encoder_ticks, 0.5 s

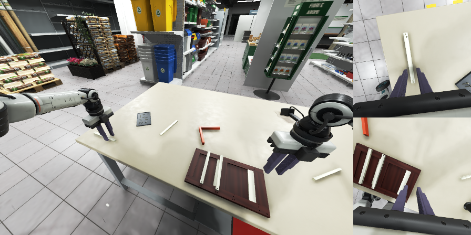R joints 118 60 -123 112 -80 77 47, 421 -300 118, 0 0 -100, -1 -100 0, 30. L joints 95 45 -122 51 -68 70 76, 566 462 23, 0 0 -100, 96 -26 0, 30. Torso joints 304. Base. Head 8 38. Camera 155 12 526, 78 11 -61, 14 -99 0
3395,2725,643,3318,1140,2928,2584,30,3125,2561,657,2626,1273,2848,2908,30,304,0,0,2048,2140,2480

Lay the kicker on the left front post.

3395,2725,643,3317,1140,2928,2584,30,3110,2560,656,2628,1269,2832,2917,0,304,0,0,2048,2139,2480
